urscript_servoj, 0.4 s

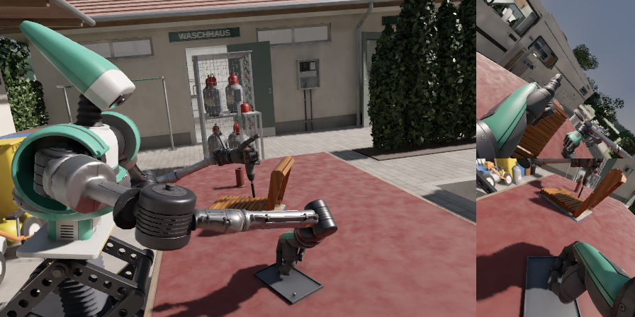R joints 87 44 -91 64 127 -78 -70, 529 -208 5, -31 2 -95, 6 100 0, 0, tips 18 36 106, 19 58 108, 6 44 74, -10 40 66, -21 39 59. L joints 19 37 4 101 122 -50 11, 542 203 226, -1 -100 2, -98 1 -17, 0, tips 65 -95 79, 22 -34 68, 5 -39 74, -11 -35 73, -28 -42 74. Torso joints 181. Base. Camera 361 -936 481, 11 97 -22, 99 -14 -9
servoj([1.5184, 0.7646, -1.5950, 1.1156, 2.2239, -1.3531, -1.2197]) # right
rq_move(255) # right
set_thumb([0.018, 0.036, 0.106]) # right
set_index([0.019, 0.058, 0.108]) # right
set_middle([0.006, 0.044, 0.074]) # right
set_ring([-0.010, 0.040, 0.066]) # right
set_little([-0.021, 0.039, 0.059]) # right
servoj([0.3257, 0.6511, 0.0774, 1.7694, 2.1358, -0.8772, 0.1910]) # left
rq_move(255) # left
set_thumb([0.065, -0.095, 0.079]) # left
set_index([0.022, -0.034, 0.068]) # left
set_middle([0.005, -0.039, 0.074]) # left
set_ring([-0.011, -0.035, 0.073]) # left
set_little([-0.028, -0.042, 0.074]) # left
set_torso([0.181])
set_base([0.000, 0.000, 0.0000])

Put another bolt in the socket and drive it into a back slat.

servoj([1.5183, 0.7633, -1.5949, 1.1129, 2.2242, -1.3541, -1.2205]) # right
set_thumb([0.018, 0.037, 0.106]) # right
set_index([0.019, 0.057, 0.108]) # right
servoj([0.3264, 0.6459, 0.0751, 1.7641, 2.1378, -0.8797, 0.1874]) # left
rq_move(254) # left
set_thumb([0.065, -0.096, 0.079]) # left
set_index([0.022, -0.035, 0.065]) # left
set_middle([0.005, -0.039, 0.070]) # left
set_ring([-0.011, -0.036, 0.069]) # left
set_little([-0.028, -0.042, 0.072]) # left
set_base([0.000, 0.000, 0.0001])
